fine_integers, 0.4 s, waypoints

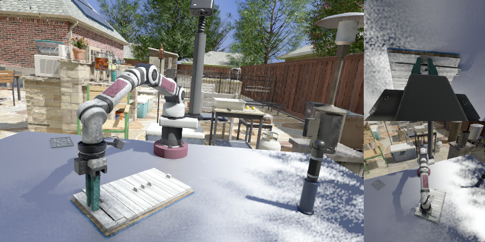R 524 -171 33, 1 0 -100, -66 -75 0, 17. Camera 1064 57 396, -98 -1 -21, -3 100 7
52351,-17143,3285,-29337,11143,-74,1668

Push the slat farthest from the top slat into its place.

52345,-17149,3248,-29322,11151,-68,3168
